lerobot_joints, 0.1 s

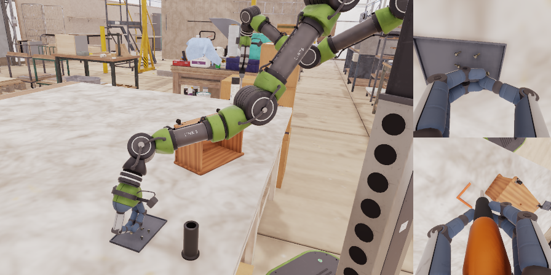R joints -23 50 74 -19 -105 -131, 670 30 385, -17 19 -97, -82 51 25, 18, tips 0 -18 144, 12 19 146, -12 16 146. L joints 76 27 51 -35 -55 -118, 177 797 25, 0 0 -100, -55 83 -1, 0, tips 0 4 128, 12 -3 130, -12 -4 130. Torso joints 689. Base. Camera -490 1005 565, 78 -52 -35, -54 -84 4
{"right_j1.pos": -23.0, "right_j2.pos": 50.0, "right_j3.pos": 74.3, "right_j4.pos": -19.3, "right_j5.pos": -105.1, "right_j6.pos": -131.3, "right_grip.pos": 15, "right_thumb_x.pos": 0.0, "right_thumb_y.pos": -17.7, "right_thumb_z.pos": 144.2, "right_index_x.pos": 11.5, "right_index_y.pos": 19.2, "right_index_z.pos": 146.0, "right_middle_x.pos": -11.5, "right_middle_y.pos": 16.3, "right_middle_z.pos": 146.3, "left_j1.pos": 75.6, "left_j2.pos": 27.2, "left_j3.pos": 51.5, "left_j4.pos": -35.3, "left_j5.pos": -54.8, "left_j6.pos": -117.6, "left_grip.pos": 0, "left_thumb_x.pos": 0.0, "left_thumb_y.pos": 3.8, "left_thumb_z.pos": 127.5, "left_index_x.pos": 11.5, "left_index_y.pos": -3.5, "left_index_z.pos": 129.8, "left_middle_x.pos": -11.5, "left_middle_y.pos": -4.2, "left_middle_z.pos": 129.8, "t1.pos": 689.0, "forward.pos": 0.0, "left.pos": 0.0, "turn_left.pos": 0.0}

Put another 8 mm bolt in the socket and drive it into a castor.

{"right_j1.pos": -23.0, "right_j2.pos": 50.1, "right_j3.pos": 74.3, "right_j4.pos": -19.3, "right_j5.pos": -105.3, "right_j6.pos": -131.4, "right_grip.pos": 3, "right_thumb_x.pos": 0.0, "right_thumb_y.pos": 2.3, "right_thumb_z.pos": 135.4, "right_index_x.pos": 11.5, "right_index_y.pos": 0.5, "right_index_z.pos": 138.2, "right_middle_x.pos": -11.5, "right_middle_y.pos": 0.5, "right_middle_z.pos": 139.6, "left_j1.pos": 75.6, "left_j2.pos": 27.1, "left_j3.pos": 51.5, "left_j4.pos": -35.3, "left_j5.pos": -54.8, "left_j6.pos": -117.6, "left_grip.pos": 0, "left_thumb_x.pos": 0.0, "left_thumb_y.pos": 2.1, "left_thumb_z.pos": 126.5, "left_index_x.pos": 11.5, "left_index_y.pos": -1.5, "left_index_z.pos": 128.6, "left_middle_x.pos": -11.5, "left_middle_y.pos": -2.2, "left_middle_z.pos": 128.5, "t1.pos": 689.1, "forward.pos": 0.0, "left.pos": -0.1, "turn_left.pos": 0.0}
